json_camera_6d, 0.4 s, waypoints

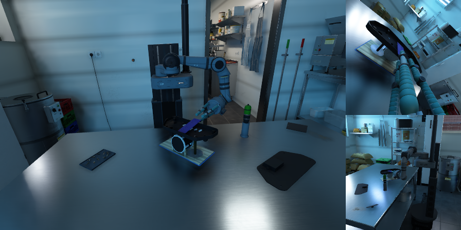R 158 9 940, -67 41 -62, -13 -89 -45, 30. Base. Camera 512, -5 -93 -37
{"arm": {"position": [0.158, 0.009, 0.940], "rotation": [0.734, 0.217, -0.643, -0.129, -0.886, -0.446], "gripper": 0.030}, "base": [0.000, 0.000, 0.000]}

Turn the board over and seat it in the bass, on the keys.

{"arm": {"position": [0.162, -0.023, 0.934], "rotation": [0.751, 0.274, -0.601, -0.224, -0.750, -0.622], "gripper": 0.078}, "base": [0.000, 0.000, 0.000]}
